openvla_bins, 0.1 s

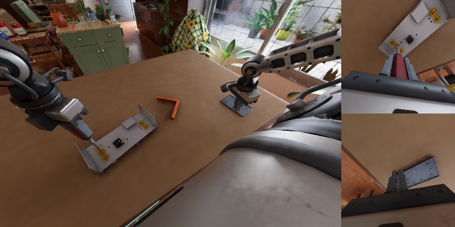R 318 -29 547, 16 63 76, -28 -71 65, 4. L -263 54 334, 0 64 77, 98 14 -12, 28. Base. Head -33 50. Camera 468, 0 -64 -77

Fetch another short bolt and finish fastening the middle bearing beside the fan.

141 126 134 133 138 121 17 128 128 128 128 128 128 0 128 128 128 128 128
